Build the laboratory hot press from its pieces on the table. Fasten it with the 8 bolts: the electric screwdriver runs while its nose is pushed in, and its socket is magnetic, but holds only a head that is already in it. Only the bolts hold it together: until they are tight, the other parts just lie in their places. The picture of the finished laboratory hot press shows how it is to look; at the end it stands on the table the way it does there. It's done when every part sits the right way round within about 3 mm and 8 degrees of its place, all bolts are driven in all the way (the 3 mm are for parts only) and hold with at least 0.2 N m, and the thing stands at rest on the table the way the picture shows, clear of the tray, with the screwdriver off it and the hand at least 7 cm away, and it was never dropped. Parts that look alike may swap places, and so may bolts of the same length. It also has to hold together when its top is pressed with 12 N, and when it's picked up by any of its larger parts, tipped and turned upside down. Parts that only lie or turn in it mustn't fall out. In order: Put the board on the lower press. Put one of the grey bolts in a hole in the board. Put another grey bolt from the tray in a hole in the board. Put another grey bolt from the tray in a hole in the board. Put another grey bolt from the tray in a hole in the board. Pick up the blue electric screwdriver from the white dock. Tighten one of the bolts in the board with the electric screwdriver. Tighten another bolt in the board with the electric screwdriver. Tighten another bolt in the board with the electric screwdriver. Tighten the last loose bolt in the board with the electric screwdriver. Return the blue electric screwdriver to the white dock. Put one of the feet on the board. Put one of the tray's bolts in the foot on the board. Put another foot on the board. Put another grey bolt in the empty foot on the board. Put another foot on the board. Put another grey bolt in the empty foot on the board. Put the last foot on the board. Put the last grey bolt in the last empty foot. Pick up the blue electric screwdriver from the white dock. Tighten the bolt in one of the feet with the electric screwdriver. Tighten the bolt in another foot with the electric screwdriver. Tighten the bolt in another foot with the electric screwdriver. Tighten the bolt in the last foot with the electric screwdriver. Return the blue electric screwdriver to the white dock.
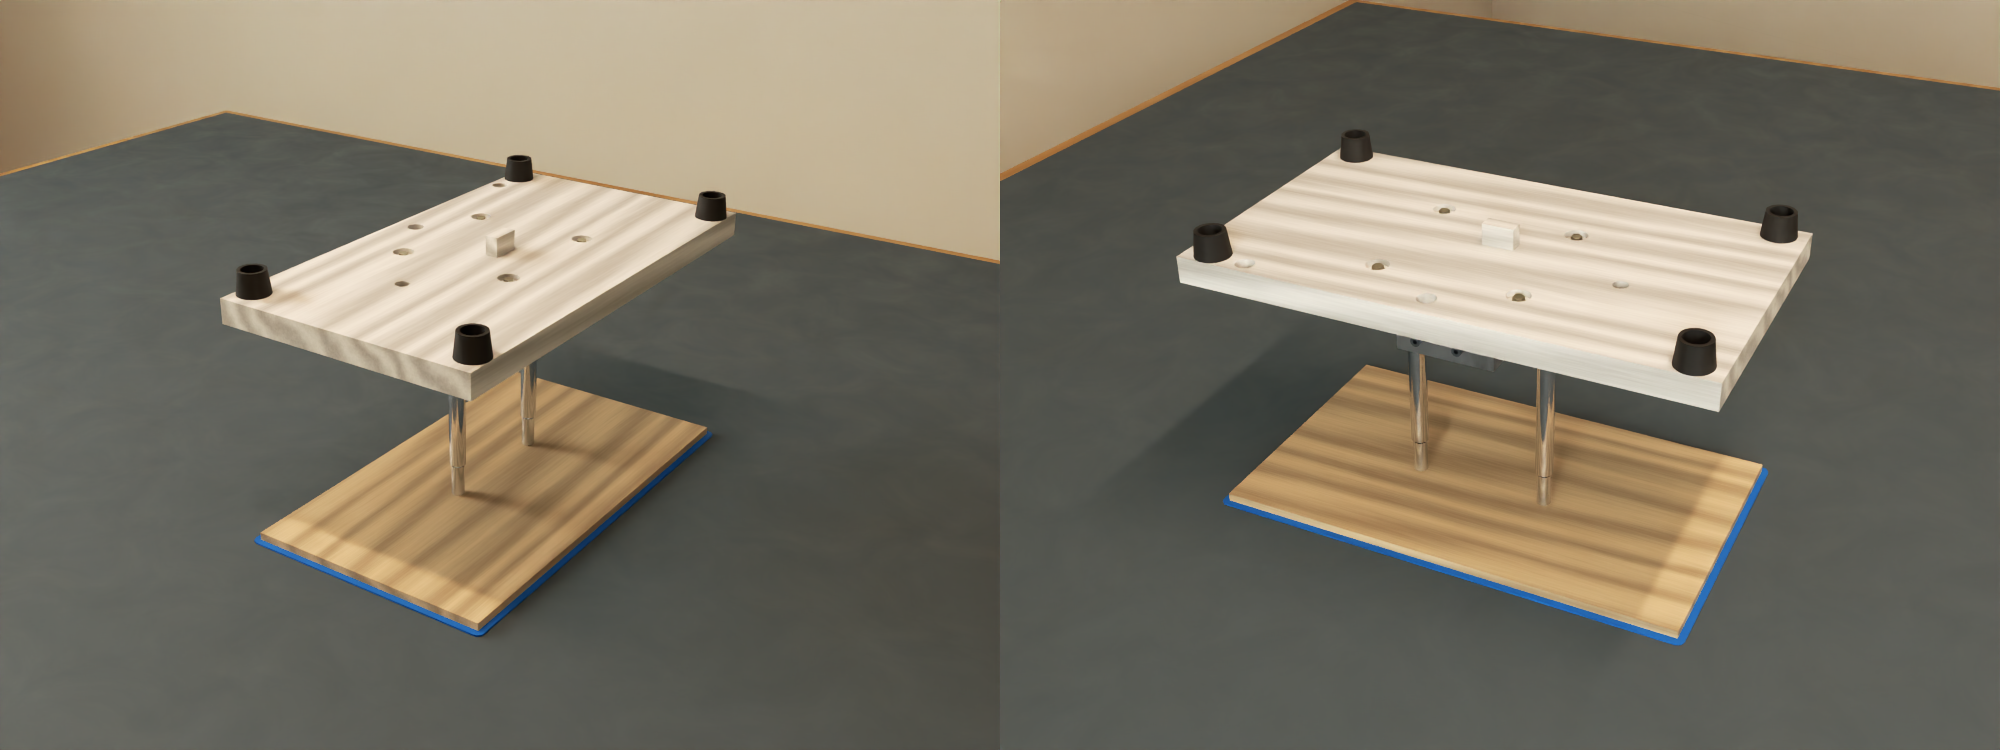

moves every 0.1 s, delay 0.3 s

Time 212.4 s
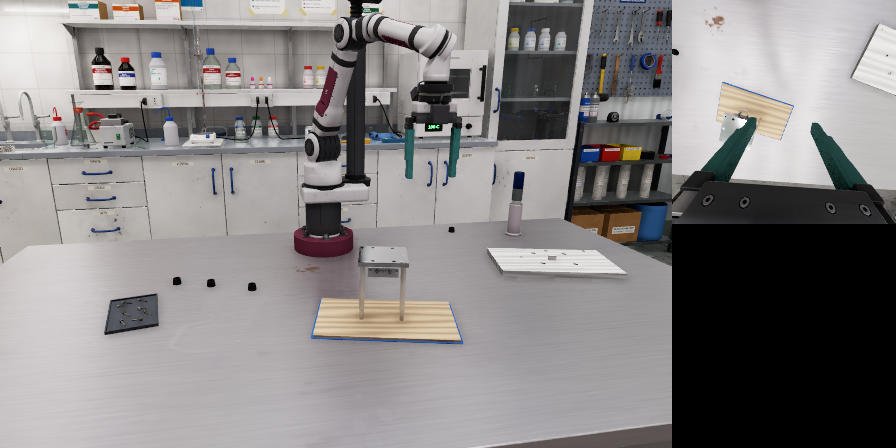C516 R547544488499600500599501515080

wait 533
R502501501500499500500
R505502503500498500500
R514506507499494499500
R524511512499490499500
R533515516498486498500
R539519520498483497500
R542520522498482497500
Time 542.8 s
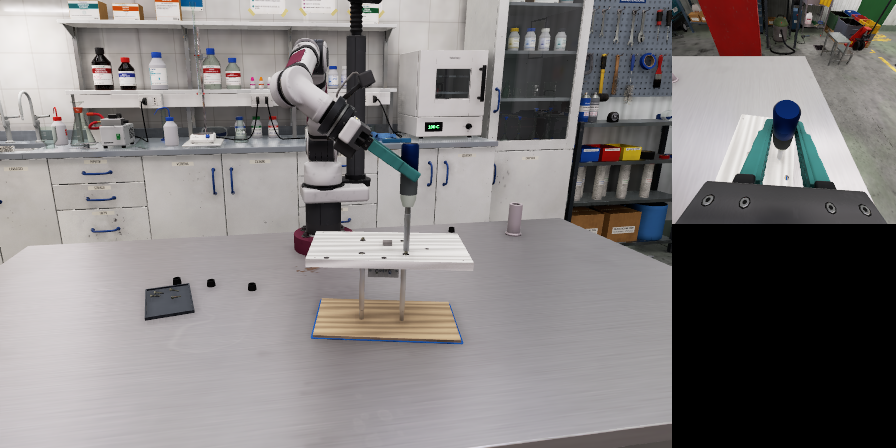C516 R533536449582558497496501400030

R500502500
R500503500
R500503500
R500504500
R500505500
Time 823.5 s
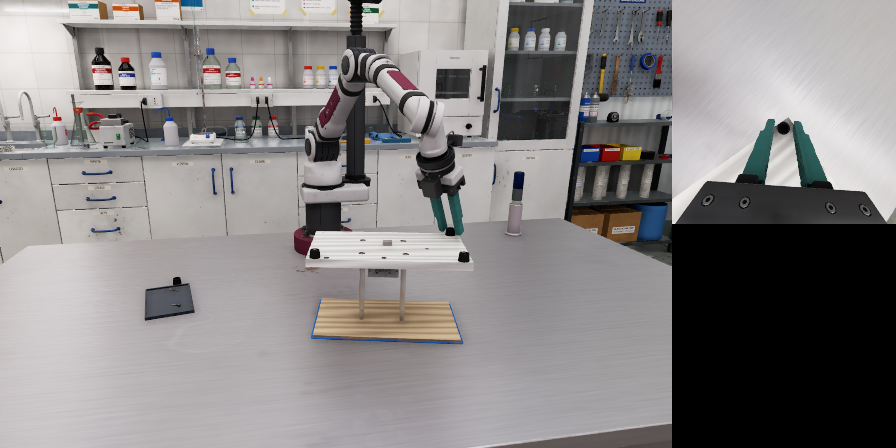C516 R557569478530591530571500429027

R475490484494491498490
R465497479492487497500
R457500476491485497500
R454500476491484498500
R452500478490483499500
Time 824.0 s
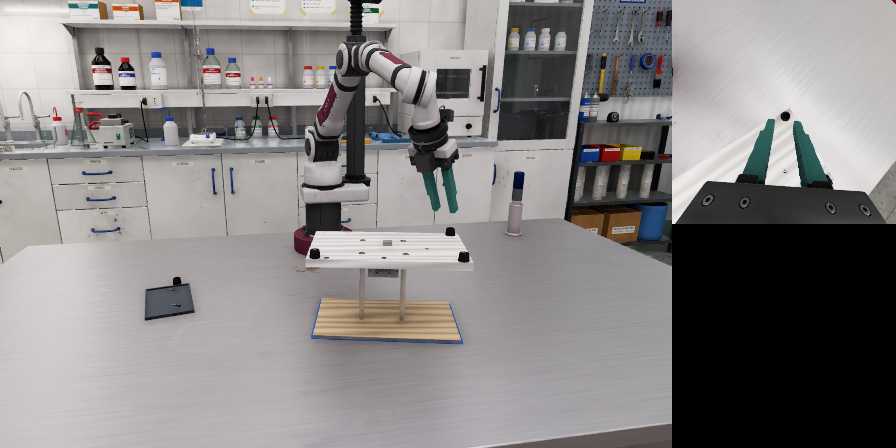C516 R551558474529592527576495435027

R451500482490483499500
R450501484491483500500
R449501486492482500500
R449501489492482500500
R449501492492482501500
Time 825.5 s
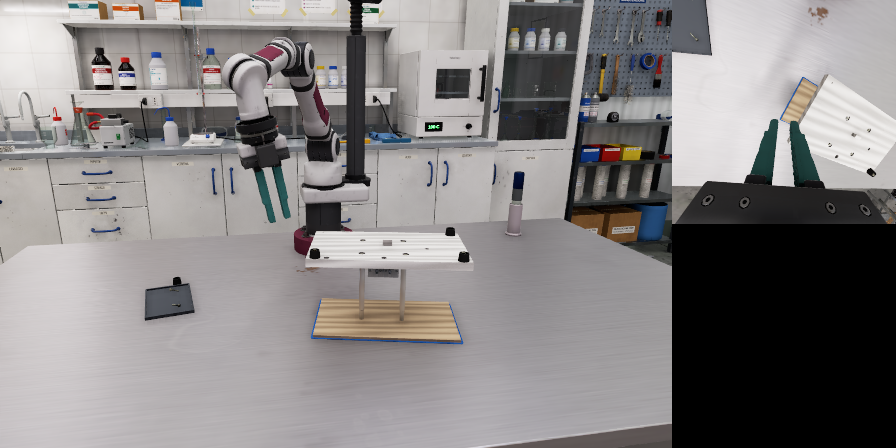C516 R470558459517598510592481534017

R452508520498480502500
R454515522498481502500
R457523523498482502500
R460530524499482502500
R463533524500483502500
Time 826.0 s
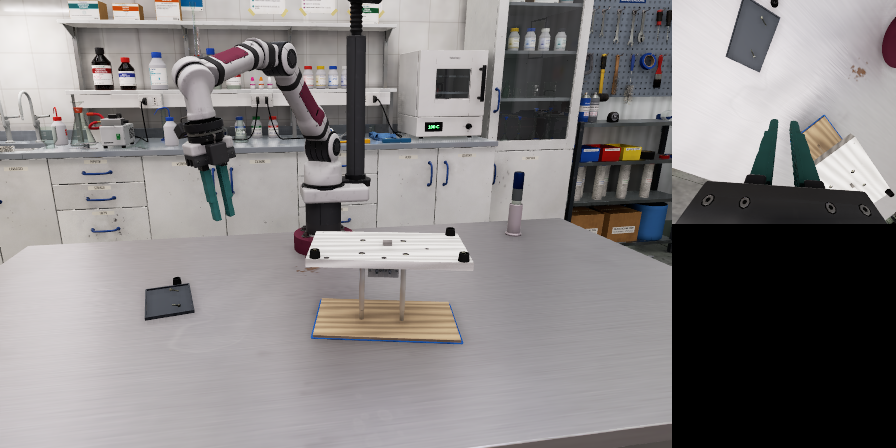C516 R440560469511599508571487569017

R464534524500484502500
R466535526499484502500
R467535527499483502500
R468535528500483502500
R472537527501485501500
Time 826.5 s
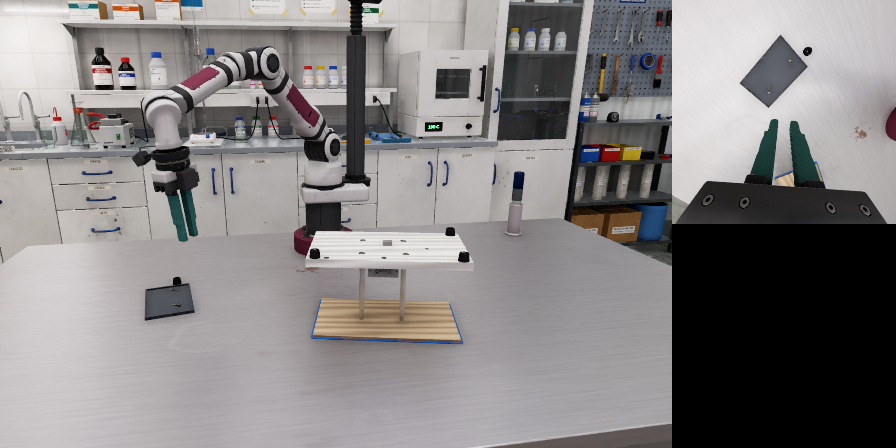C516 R422575481507599509549489587017

R477540524501487501500
R485537516500492501500
R493532508500496501500
R497522503
R499512501
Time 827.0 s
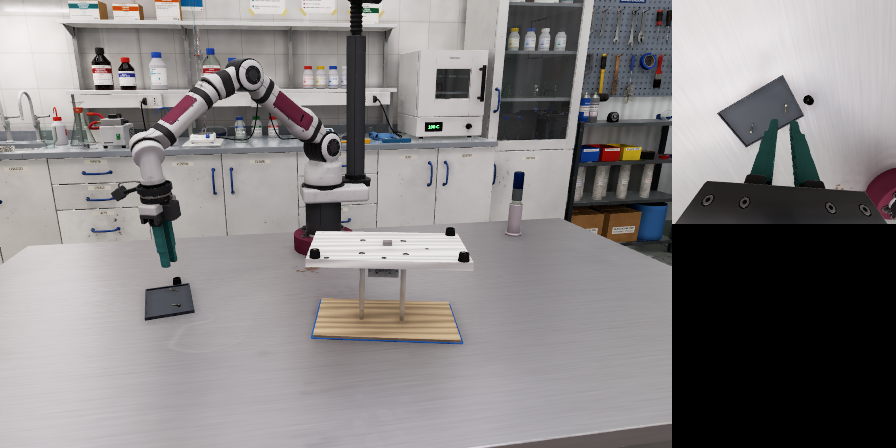C516 R406595495503599510522489597017

R500505500
hold
hold
hold
hold
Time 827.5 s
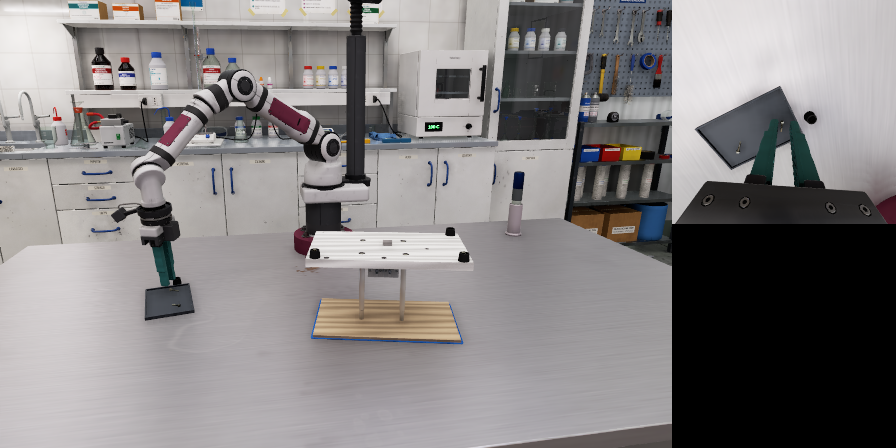C516 R404605497503599511518489598017

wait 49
R500500500499500499495
R500502499495500495500
R500504499491500492500
R500509499491500492506
R500512499494500494500
R500510500497500497500
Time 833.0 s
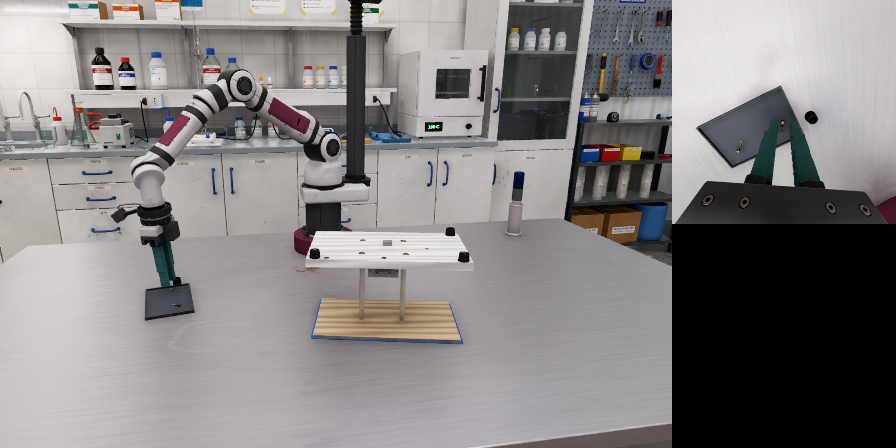C516 R404606497507600506518493598012

R500506501
R500503500
hold
R500501500500500500489
hold
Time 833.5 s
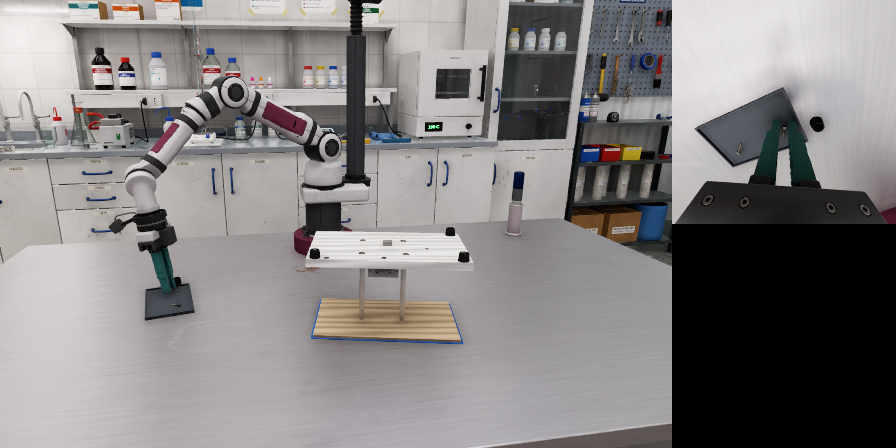C516 R404610497514599498518500598012

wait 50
R500500500
R500497500
R501489500
R502476499500501500500
R504465495500503499500
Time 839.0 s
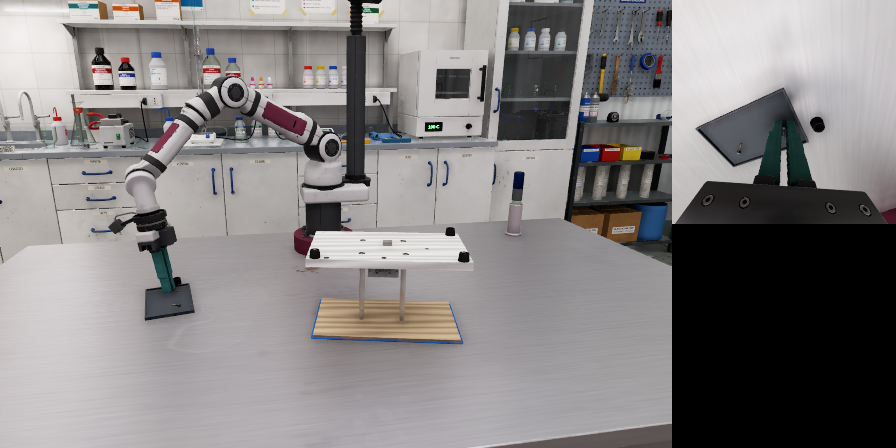C516 R404610497514599498518500598006

R510457489501507496500
R516455482502512494500
R523457477502515492500
R528459474502517491500
R530460474503518490500
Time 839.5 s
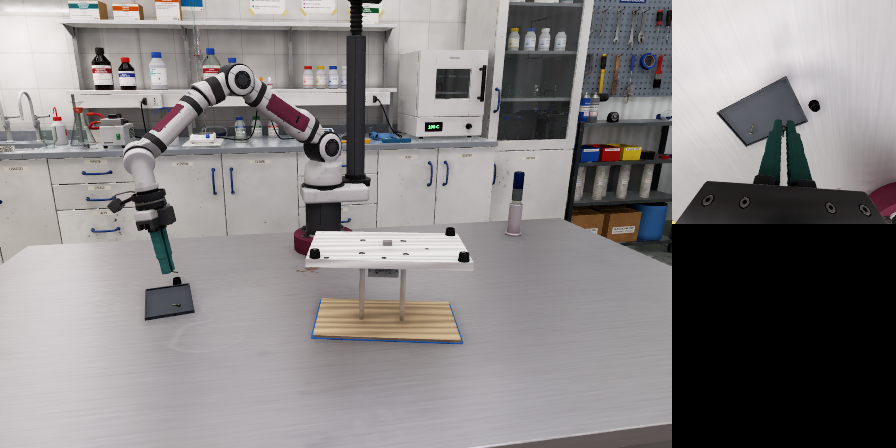C516 R406595494516599497523499597006

R531460474504518490500
R532460474505518490500
R535462475506519489500
R538465477507520489500
R541471477508520488500
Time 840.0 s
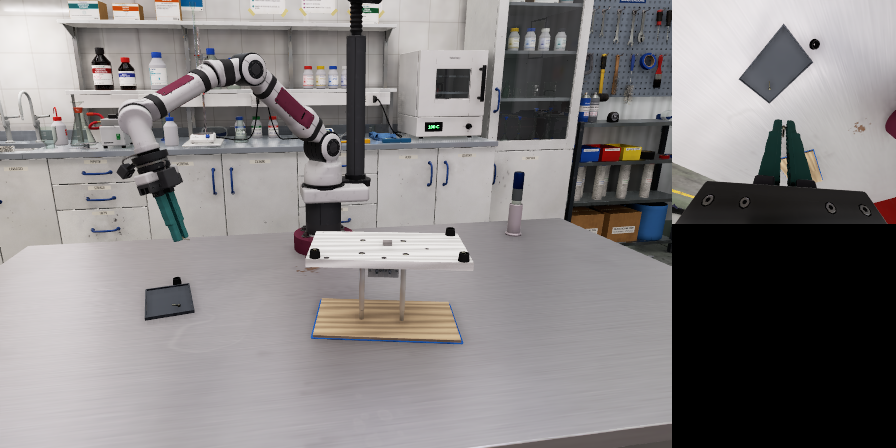C516 R420572481528596495551489585006

R545481478510521487500
R548491479511522487500
R550497481512522487500
R551499483514521487500
R551500485515520487500
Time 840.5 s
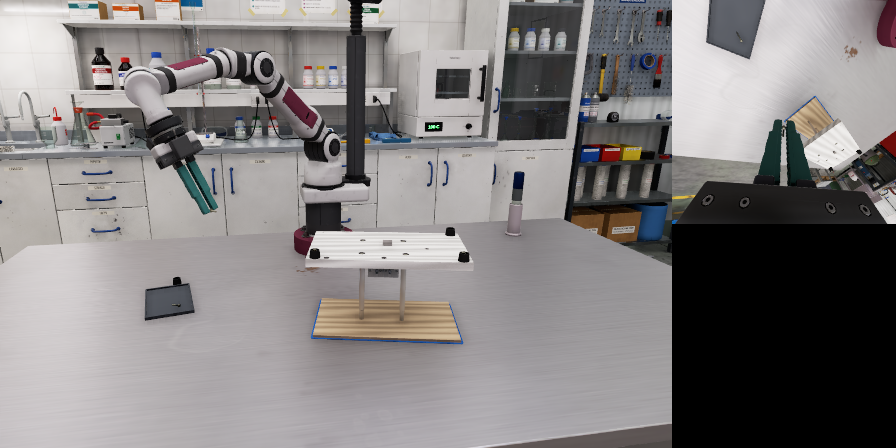C516 R444555467546589495576464554006

R551500487516520487500
R552499490517520487500
R552500493518519487500
R552500496519518488500
R552500498520517488500
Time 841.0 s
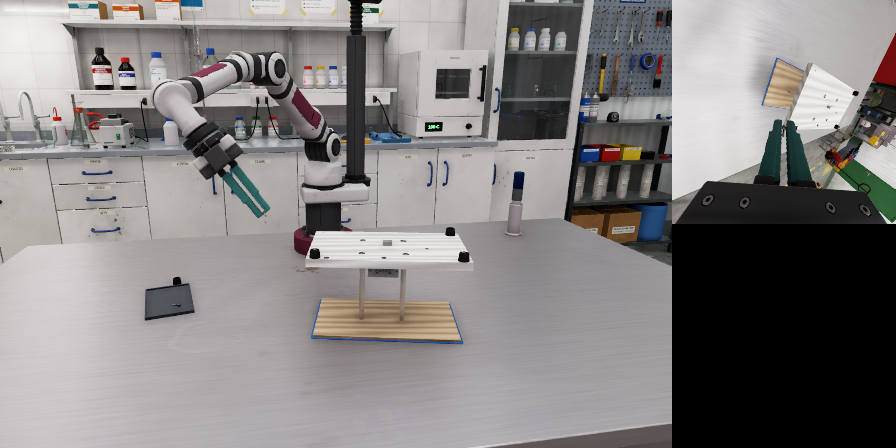C516 R469555459561579497578440514006

R553500500521516489500
R553500503522515489500
R552500506523515489500
R552500508524514489500
R552500510524513490500
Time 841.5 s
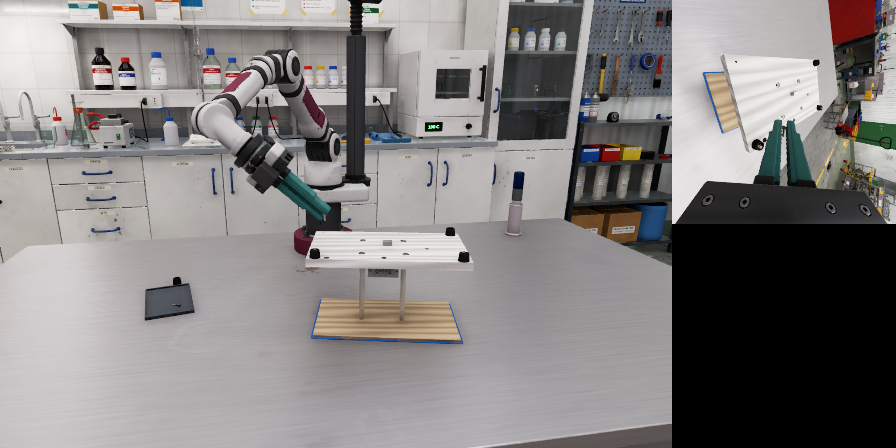C516 R497555457576565500561428466006

R551501513525513490500
R550500516526512490500
R548499519527510491500
R547499521528509492500
R546500522527509492500
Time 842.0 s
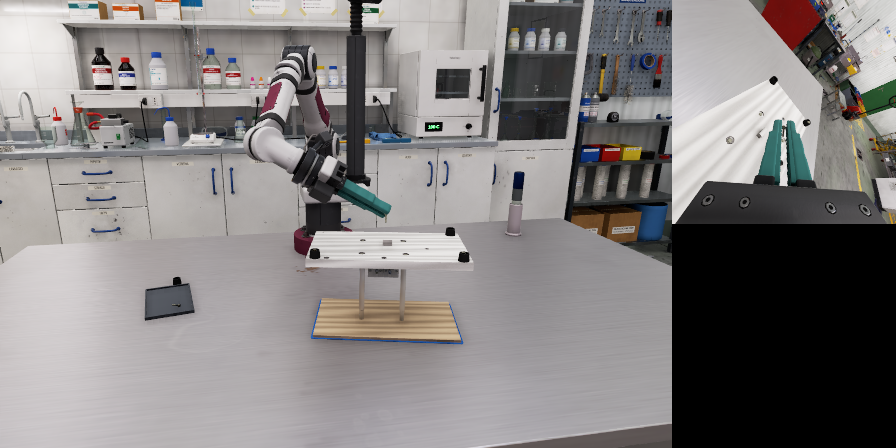C516 R525555462587549504534444424006

R542500523525508492500
R534502521522506494500
R523506515516503496500
R513511509509501497500
R505515504504501499500
